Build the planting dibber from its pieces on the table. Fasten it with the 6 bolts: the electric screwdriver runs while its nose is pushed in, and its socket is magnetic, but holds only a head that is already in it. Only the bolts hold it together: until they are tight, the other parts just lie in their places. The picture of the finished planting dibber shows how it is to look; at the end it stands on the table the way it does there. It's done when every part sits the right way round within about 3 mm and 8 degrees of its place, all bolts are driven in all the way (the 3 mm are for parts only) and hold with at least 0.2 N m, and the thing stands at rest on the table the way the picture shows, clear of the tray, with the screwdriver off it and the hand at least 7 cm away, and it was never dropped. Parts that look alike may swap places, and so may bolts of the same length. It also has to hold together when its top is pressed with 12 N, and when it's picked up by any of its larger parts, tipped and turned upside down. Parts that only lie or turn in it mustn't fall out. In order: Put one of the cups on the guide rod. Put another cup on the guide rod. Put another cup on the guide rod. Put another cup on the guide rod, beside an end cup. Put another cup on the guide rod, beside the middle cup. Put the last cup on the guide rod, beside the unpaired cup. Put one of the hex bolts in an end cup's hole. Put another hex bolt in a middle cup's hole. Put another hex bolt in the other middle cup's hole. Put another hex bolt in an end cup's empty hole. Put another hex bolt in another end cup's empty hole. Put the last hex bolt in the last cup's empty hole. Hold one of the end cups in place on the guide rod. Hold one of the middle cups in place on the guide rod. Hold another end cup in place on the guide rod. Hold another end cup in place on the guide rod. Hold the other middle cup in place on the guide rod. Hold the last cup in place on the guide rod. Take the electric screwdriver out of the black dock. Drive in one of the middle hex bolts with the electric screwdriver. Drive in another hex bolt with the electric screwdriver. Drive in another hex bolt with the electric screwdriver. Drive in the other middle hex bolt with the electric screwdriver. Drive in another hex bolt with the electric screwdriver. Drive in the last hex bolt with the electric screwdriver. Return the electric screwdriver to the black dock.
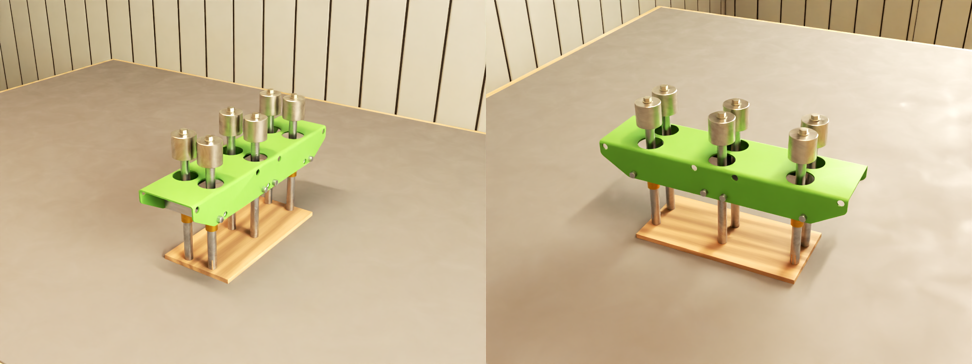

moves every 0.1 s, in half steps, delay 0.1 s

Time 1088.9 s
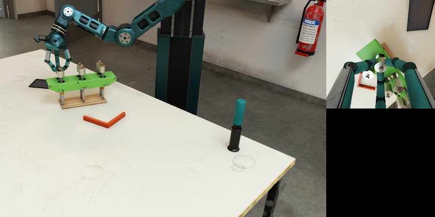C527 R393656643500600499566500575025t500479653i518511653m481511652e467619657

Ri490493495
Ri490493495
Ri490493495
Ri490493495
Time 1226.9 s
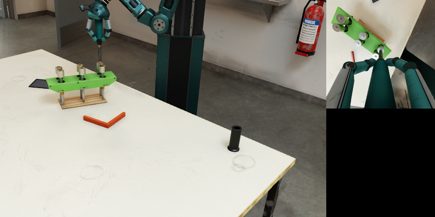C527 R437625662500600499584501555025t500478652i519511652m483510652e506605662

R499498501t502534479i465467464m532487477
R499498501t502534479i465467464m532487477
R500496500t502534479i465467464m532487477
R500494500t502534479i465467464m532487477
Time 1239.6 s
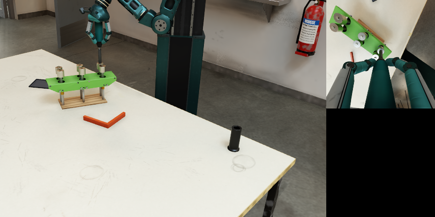C527 R437628662500600500583501555025t500478652i519511652m483510652e507605661

R509462484t502533479i465467464m533488477
R516472470t502534479i465467464m533488477
R519484459t502534479i465467464m533488477
R516500464t502534479i465467464m533488477
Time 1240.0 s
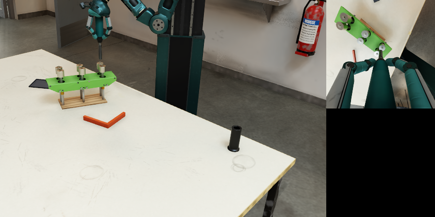C527 R439621658499600500583501555025t500478652i519511652m483510652e505604661

R508510479t502534479i465467464m533488477
R502512493t502534479i465467464m533488477
Rt502534479i465467464m533488477
R499500501t502534479i465467464m533488477
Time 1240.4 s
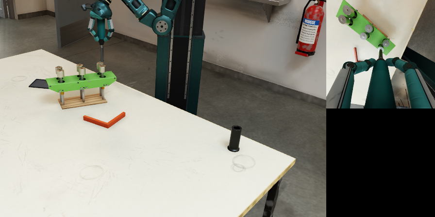C527 R441623653500600500583500555025t500478652i519511652m483510652e508605659

Rt502534479i465467464m533488477
Rt502534479i465467464m533488477
Rt502534479i465467464m533488477
Rt502534479i465467464m533488477
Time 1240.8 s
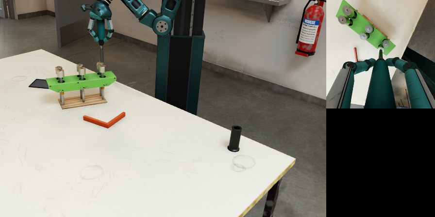C527 R441623653500600500583501555025t500478652i519511652m483510652e508605659

Rt502534479i465467464m533488477
Rt502534479i465467464m533488477
Rt502534479i465467464m533488477
Rt502534479i465467464m533488477
Rt502534479i465467464m533488477
Rt502534479i465467464m533488477
Rt502534479i465467464m533488477
Rt502534479i465467464m533488477
R503500500t502534479i465467464m533488477
R504502499t502534479i465467464m533488477
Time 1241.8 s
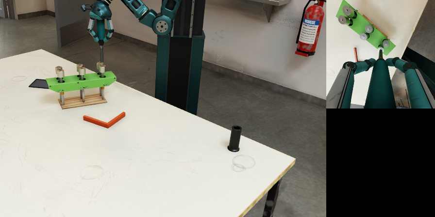C527 R441623653500600500583501555025t500478652i519511652m483510652e508605659

R504502499t502534479i465467464m533488477
R503502500t502534479i465467464m533488477
R503502500t502534479i465467464m533488477
R500502500t502534479i465467464m533488477
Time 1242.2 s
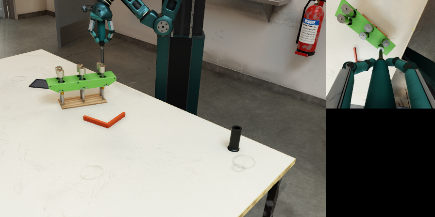C527 R442624653500600500583501555025t500478652i519511652m483510652e509606659

R500502500t502534479i465467464m533488477
R500502500t502534479i465467464m533488477
R501502501t502534479i465467464m533488477
Rt502534479i465467464m533488477
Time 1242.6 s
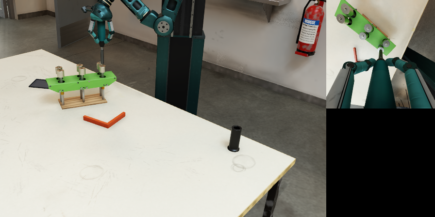C527 R441625653499600500583501555025t500478652i519511652m483510652e510606659

R501502499t502533479i465467464m533488477
Rt502533479i465467464m533488477
Rt502534479i465467464m533488477
R501504499t502534479i465467464m533488477
Rt502534479i465467464m533488477
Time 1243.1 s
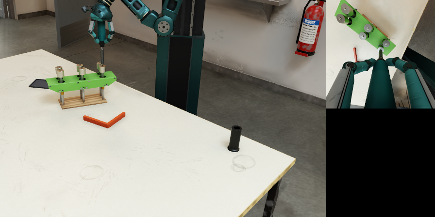C527 R442625653499600500583501555025t500478652i519511652m483510652e510606658

R500506500t502534479i465467464m533488477
R500506500t502534479i465467464m533488477
R500508500t502534479i465467464m533488477
R500508500t502534479i465467464m533488477
R500508500t502534479i465467464m533488477
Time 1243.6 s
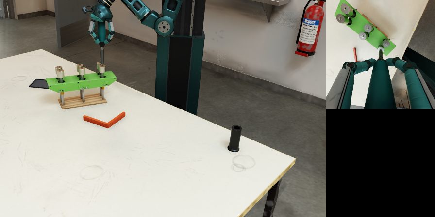C527 R442625653499600500583501555025t500478652i519511652m483510652e510606658

R500510500t502533480i465467464m533488477
Rt502533479i465467464m533489477
R500506500t502535478i465467464m533489477
R500502500t502534479i465467464m533489477
